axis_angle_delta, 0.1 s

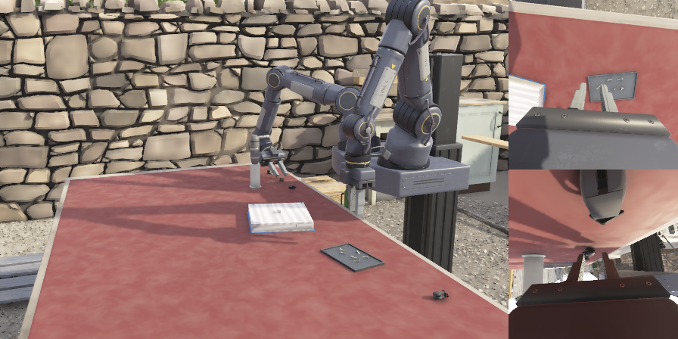R 277 -419 30, -14 82 -56, -99 -17 0, 32. L 330 331 112, 0 0 -100, 0 100 0, 26. Base. Camera 955 1454 531, -28 -93 -24, -96 29 -2

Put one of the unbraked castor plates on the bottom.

right position: 0.4 0.8 -0.7; rotation: 0.91 -0.36 0.22 0.1; gripper: 2.9
left position: 0.0 0.0 0.0
base: 0.0 0.0 0.0
